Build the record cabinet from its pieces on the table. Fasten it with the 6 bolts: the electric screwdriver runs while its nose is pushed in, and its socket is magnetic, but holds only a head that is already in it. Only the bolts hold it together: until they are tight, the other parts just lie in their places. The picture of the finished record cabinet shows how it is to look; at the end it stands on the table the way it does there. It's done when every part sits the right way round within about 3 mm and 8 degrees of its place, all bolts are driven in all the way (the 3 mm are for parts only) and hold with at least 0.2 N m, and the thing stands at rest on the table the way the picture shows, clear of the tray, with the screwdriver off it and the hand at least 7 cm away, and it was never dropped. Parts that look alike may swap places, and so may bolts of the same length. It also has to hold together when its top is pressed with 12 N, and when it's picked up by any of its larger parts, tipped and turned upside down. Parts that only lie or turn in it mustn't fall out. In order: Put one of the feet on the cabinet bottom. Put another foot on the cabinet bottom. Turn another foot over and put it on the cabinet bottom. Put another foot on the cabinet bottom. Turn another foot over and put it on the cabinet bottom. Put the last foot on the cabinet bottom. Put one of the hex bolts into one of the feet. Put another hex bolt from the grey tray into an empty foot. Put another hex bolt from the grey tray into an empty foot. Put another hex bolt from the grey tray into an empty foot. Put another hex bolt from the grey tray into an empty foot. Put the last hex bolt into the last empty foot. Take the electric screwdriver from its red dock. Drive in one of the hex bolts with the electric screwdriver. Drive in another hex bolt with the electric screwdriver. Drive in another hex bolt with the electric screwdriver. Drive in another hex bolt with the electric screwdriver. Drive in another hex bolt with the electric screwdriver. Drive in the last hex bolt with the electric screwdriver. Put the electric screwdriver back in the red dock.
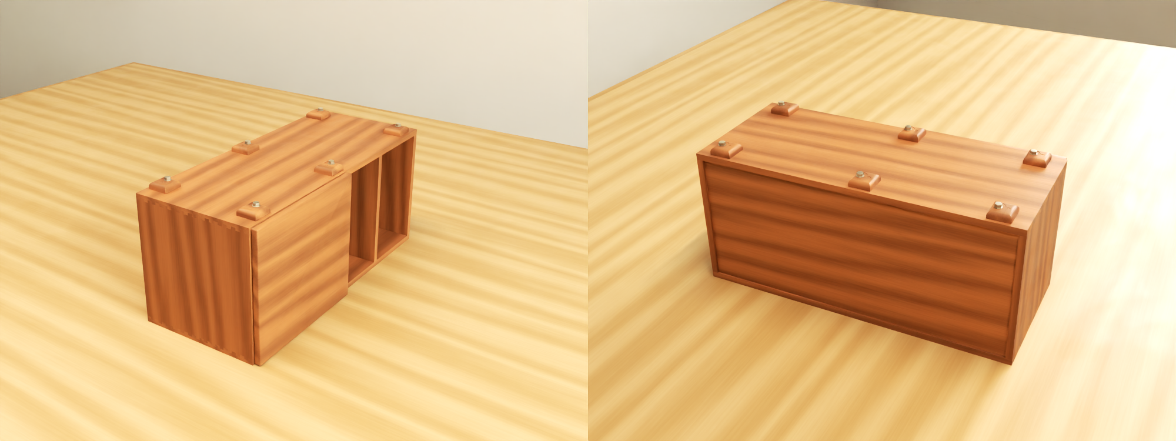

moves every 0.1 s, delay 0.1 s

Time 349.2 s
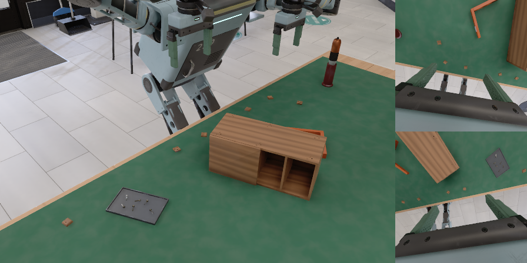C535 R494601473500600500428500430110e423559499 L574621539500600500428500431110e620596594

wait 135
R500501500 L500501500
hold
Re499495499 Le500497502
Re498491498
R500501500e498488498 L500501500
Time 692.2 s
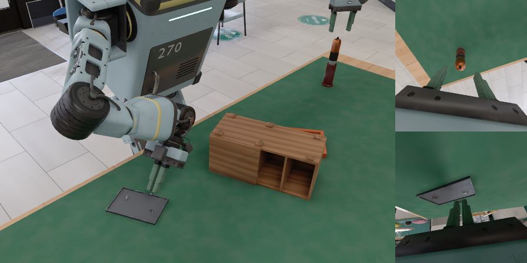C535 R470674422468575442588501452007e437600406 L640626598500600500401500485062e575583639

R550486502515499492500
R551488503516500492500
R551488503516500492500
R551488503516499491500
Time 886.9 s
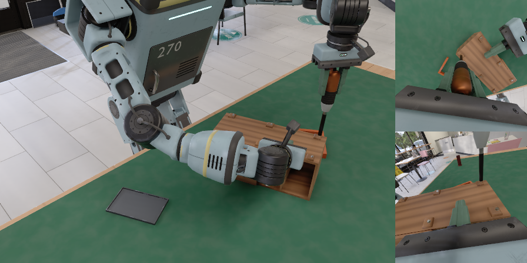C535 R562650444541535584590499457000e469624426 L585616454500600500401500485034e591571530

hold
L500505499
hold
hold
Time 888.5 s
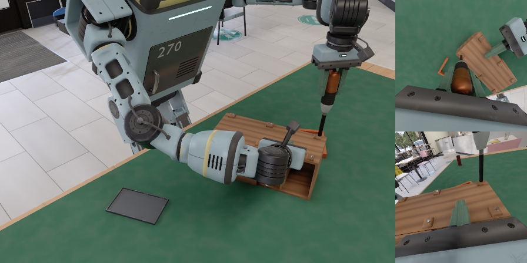C535 R562650444541535584590499457000e469624426 L585617454500600500401500485034e591572530

hold
hold
hold
L501505499
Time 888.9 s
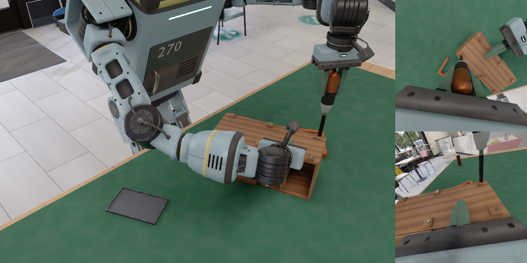C535 R562650444541535584590499457000e469624426 L585617454500600500401500485034e591572530

hold
hold
hold
hold
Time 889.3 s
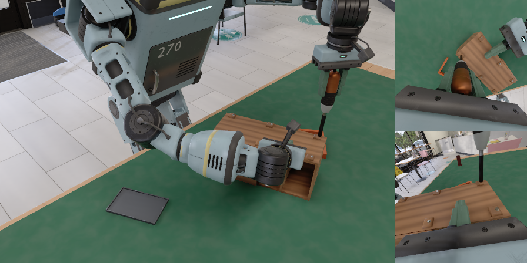C535 R562650444541535584590499457000e469624426 L585617454500600500401500484034e591572530

hold
hold
L500505500
hold
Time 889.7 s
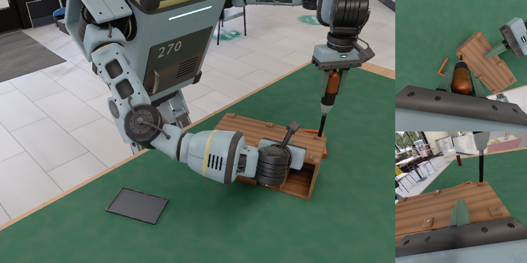C535 R562650444541535584590499457000e469624426 L585617454500600500401500484034e591572530

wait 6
L501505500
hold
hold
L500506499
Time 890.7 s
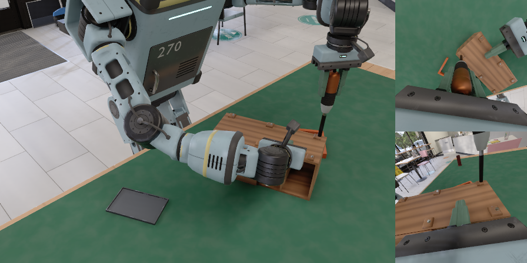C535 R562650444541535584590499457000e469624426 L585617454500600500401500485034e591572530

hold
hold
R501501499500500500500 L501500499
hold
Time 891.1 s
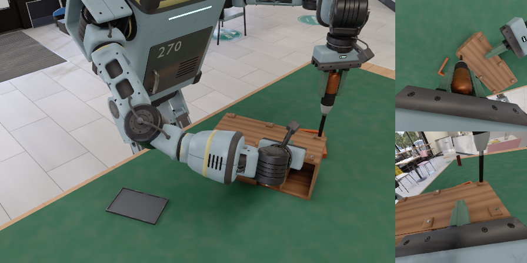C535 R562650444541535584590499457000e469624426 L585617454500600500401500485034e591572530

L500502500
R500501500 L500503500
hold
hold
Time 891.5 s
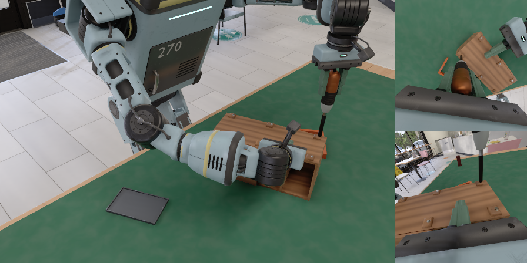C535 R562650444541535584590499457000e469624426 L585617454500600500401500485034e591572530

hold
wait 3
R500502500
R501503500
R501504500
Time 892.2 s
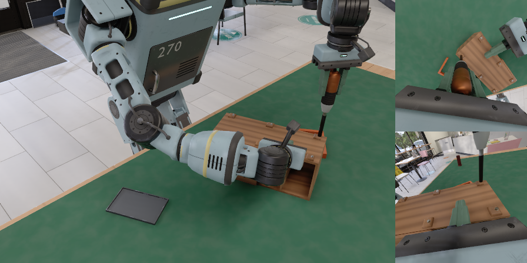C535 R562650444541535584590499457000e468624426 L585617454500600500401500485034e591572530

hold
hold
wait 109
L500502500
L500499500
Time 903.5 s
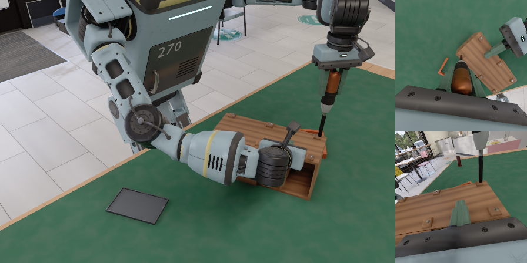C535 R562650444541535584590499457000e469624426 L585617454500600500401500485034e591572530

L500494500
L501484500
R499504500 L502475505
L507476521
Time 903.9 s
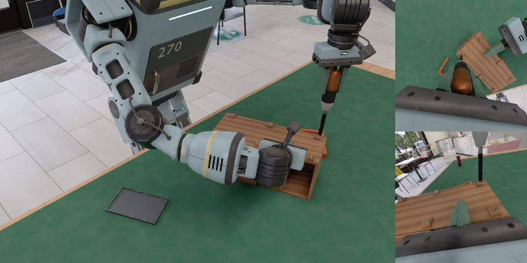C535 R563650444541535584590499457000e469624426 L585614454500600500401500485034e591570530

R499503500 L513483537
R500500501 L518491546e521497544
R501495501 L519499549
R500485500 L519503549
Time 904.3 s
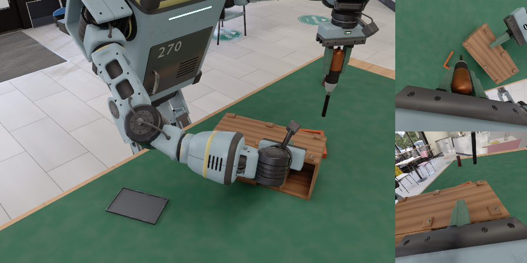C535 R562650444541535584590499457000e469624426 L590606467500600500401500485034e597568542

R498475496 L519506549
R493469484 L518505549e510505548
R487469473 L518505549
R483472465 L518506549
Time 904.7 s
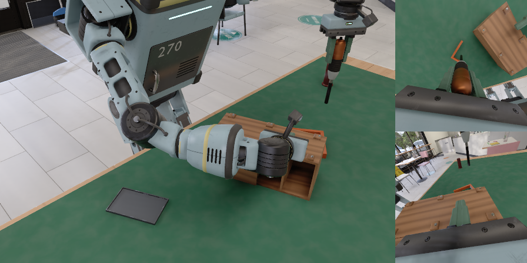C535 R561641441541536584590499457000e467621424 L598608488500600500401500485034e604570563

R481477464e493485485 L517508549
R483475465 L518505548e498505548
R485477470 L518503548
R490480478 L518501548
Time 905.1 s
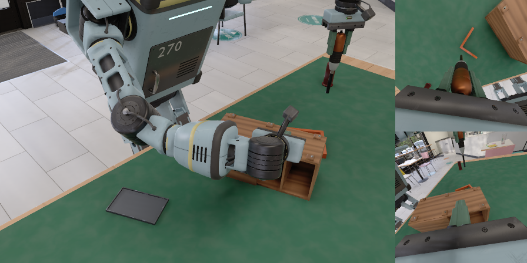C535 R554630426541536584590499457000e464613418 L606612509500600500401500485034e604574585

R494491488 L518505549
R497495494 L519504549
L519502548
L518502548
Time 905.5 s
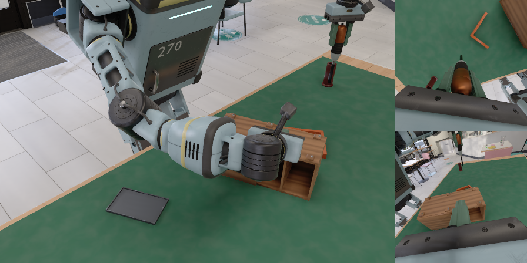C535 R551624419541535584590499457000e464609416 L614613530500600500401500485034e600576604

L517502548
L518502548
L518501548
L518501549
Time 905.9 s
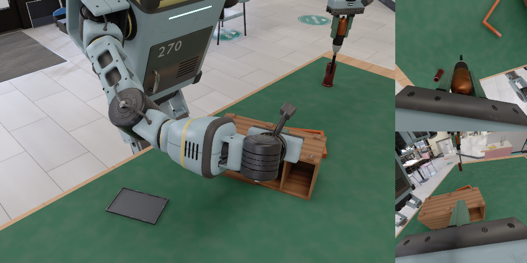C535 R550624419541535584590499457000e464609416 L622614551500600500401500485034e592579620

L518501549
L518502549
L517503548e482506519
Re500501499 L517504548
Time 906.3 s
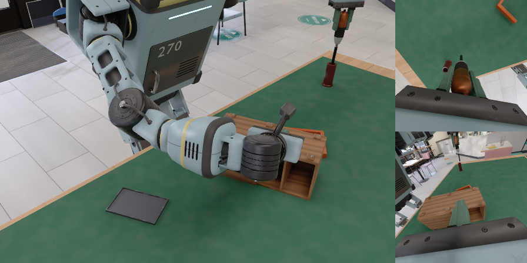C535 R550624419541535584590499457000e464609416 L630615573500600500401500485034e584580631

L517505547e485506515
Re501496501 L517508545
L514515539e489505510
L509513525
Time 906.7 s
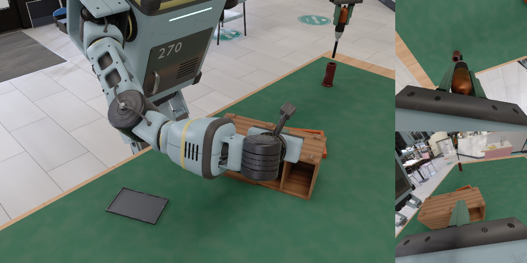C535 R550625419541536584590499457000e464610416 L637618593499600500401499485034e577582638

L504514511
L501506502
hold
L500499500
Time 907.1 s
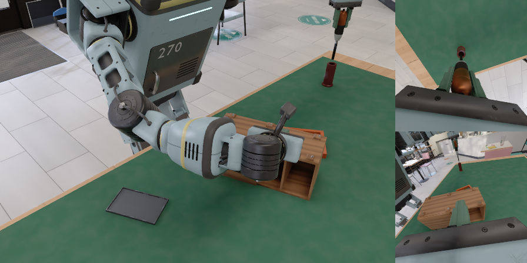C535 R550624419541535584590499457000e464609416 L640623600500600500401500485034e575583639

hold
hold
hold
hold
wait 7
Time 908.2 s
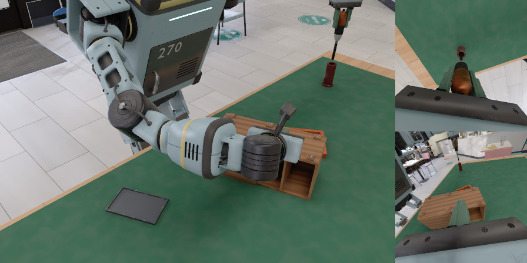C535 R550624419541535584590499457000e464610416 L640623600500600500401500485034e575583639

R500500500 L500504499500500499500
L500515497
L501525497
L501531498
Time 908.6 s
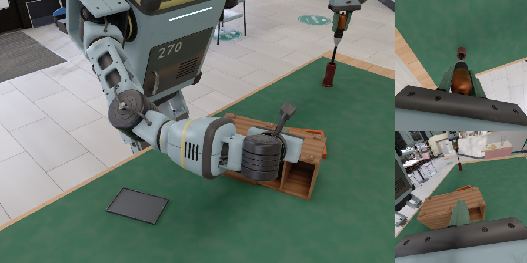C535 R550624419541535584590499457000e464610416 L640628599501600500401501485034e575583640

L500532499
L499531499
L499528500
L500523500
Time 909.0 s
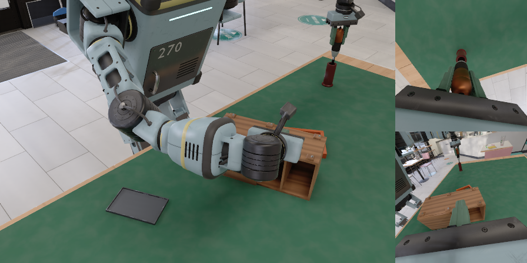C535 R551624419541535584590499457000e464610416 L640642599501600500401501484034e574583640

L500516500
L500511500e501504499
Re500497501 L500507500
L500505500e501502500
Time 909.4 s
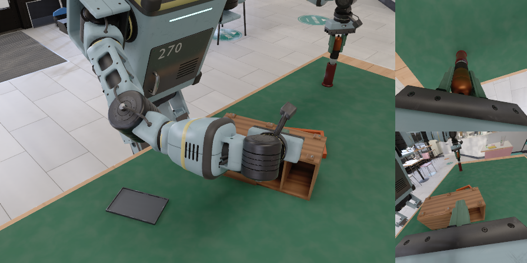C535 R551624419541535584590499457000e464610416 L640650599500600500401500485034e575583639

L500503500
L500506500
hold
L500501499
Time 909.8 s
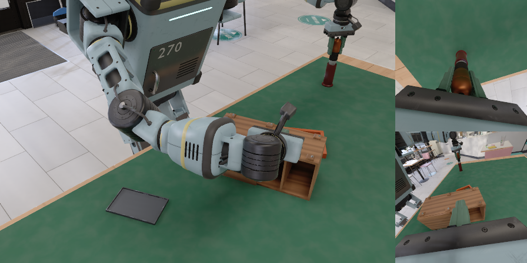C535 R550624419541535584590499457000e464609416 L640651599500600501401500484034e575584639

hold
hold
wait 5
L501501499499500500524
hold
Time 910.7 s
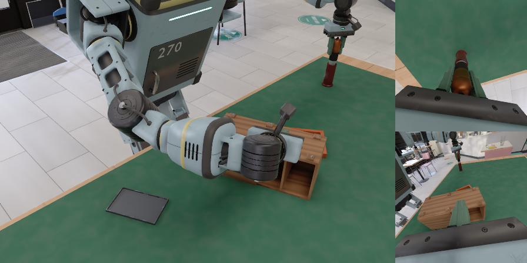C535 R550624419541535584590499457000e464609416 L640651599500600501401501484034e575584639

L500501500500500500500
hold
hold
L500498500
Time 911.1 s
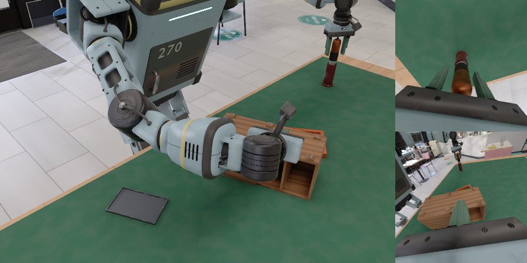C535 R550624419541535584590499457000e464609416 L640651599501600500401501485058e575584639

L500494500
L500487500
L500481500
L500477501
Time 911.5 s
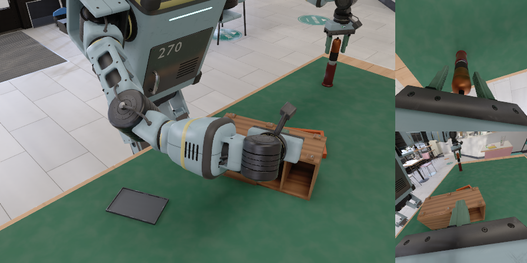C535 R551624419541535584590499457000e464609416 L640649599501600500401501484058e575583639

L500475500
L500475500
L500475500
L500473500
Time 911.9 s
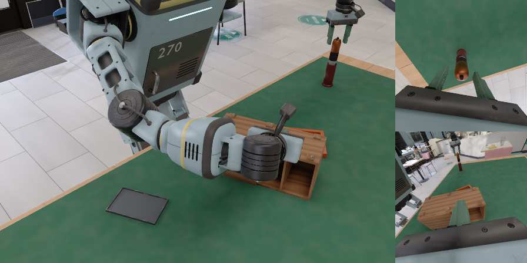C535 R550624419541535584590499457000e464609416 L640638599501600500401501484058e574583640

L500472499
L500475499
L500480500
L500488500
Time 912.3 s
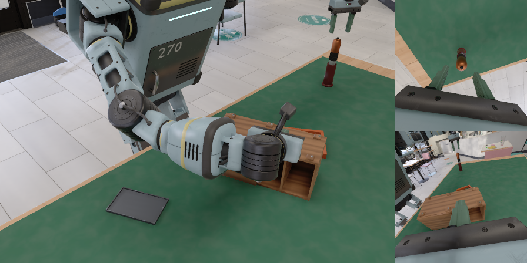C535 R550624419541535584590499457000e464609416 L640627599501600500401501485058e575582640

hold
hold
hold
hold
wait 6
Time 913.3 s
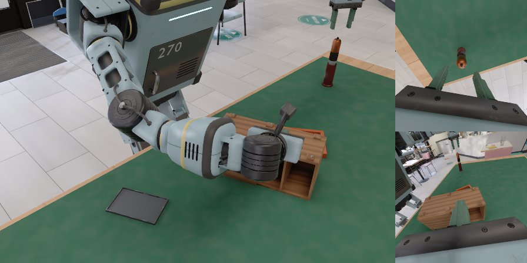C535 R550624419541535584590499457000e464609416 L640624599501600500401501484058e575582639

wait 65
R497500499
R491499496498500501500
R480499492495500503540
R467498487491500504540
R456497482488500505540
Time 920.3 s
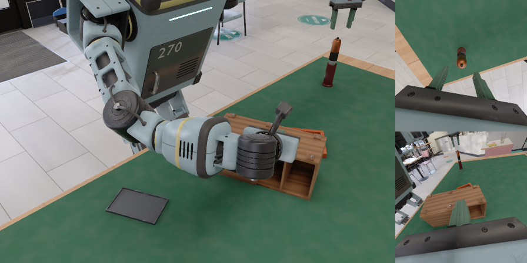C535 R546624418540539583590499457006e460609414 L640624599501600500401501484058e575582639

R451497480486500507540e457488486
R449497479485500508500 Le501503499
R450496479484500508500e459484491
R450497479485499508500 Le501503500
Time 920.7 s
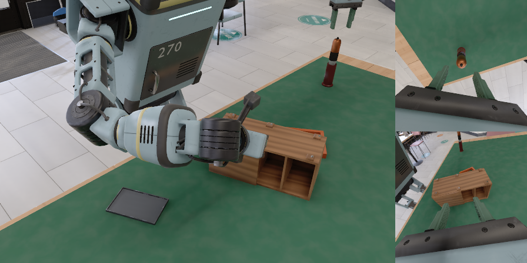C535 R526622409536559573590498456060e442606408 L640624599501600500401501484058e575582639

R452493479486499506500
R457500483489500507500
R470496488492500504500
R482498493496499502500
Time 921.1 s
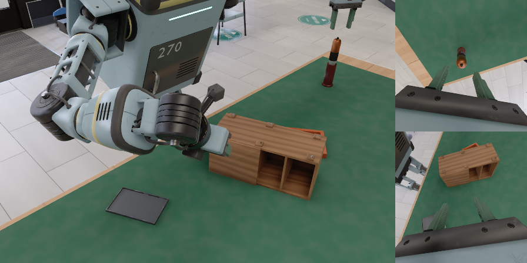C535 R506621401529576559590499457060e426600406 L640624599501600500401501484058e575583639

R493500497
R499500499
hold
hold
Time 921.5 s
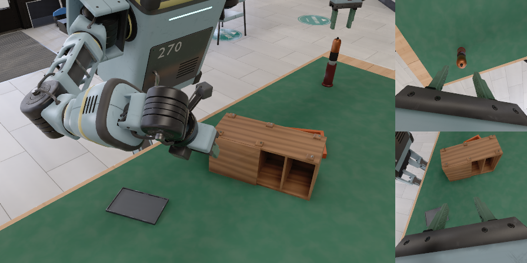C535 R501620399527578556590499457060e423599406 L640624599501600500401501484058e575583639

hold
hold
hold
hold
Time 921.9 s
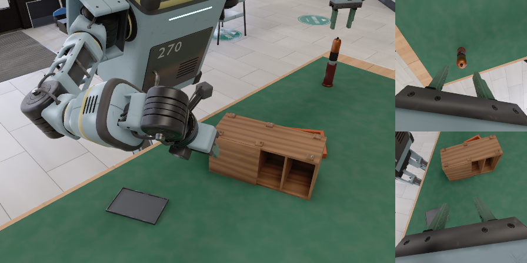C535 R501620399527578556591499458060e423599406 L640624599501600500401501484058e575583639

hold
hold
hold
hold
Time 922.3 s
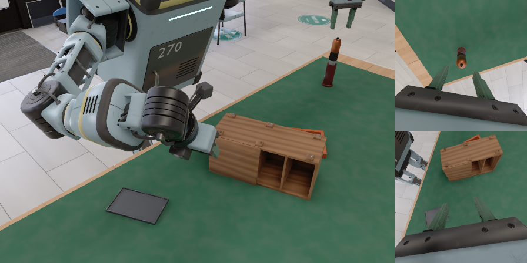C535 R501620399527578556591499458060e423599406 L640624599501600500401501484058e575583639

done
